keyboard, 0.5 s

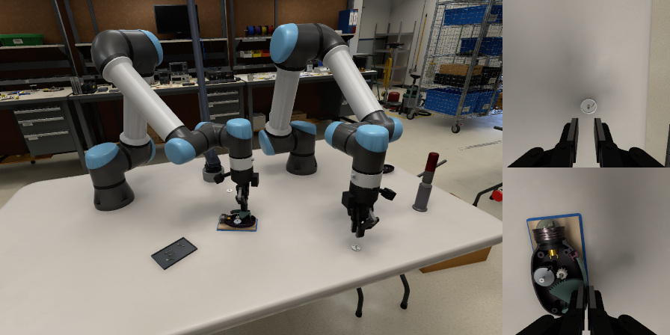R -44 518 804, 1 100 1, 17 -1 98, 3. L 292 505 643, 0 100 0, 22 0 -98, 18. Camera 581, -2 43 91, 100 4 0

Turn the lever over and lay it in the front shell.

R> f6 x3
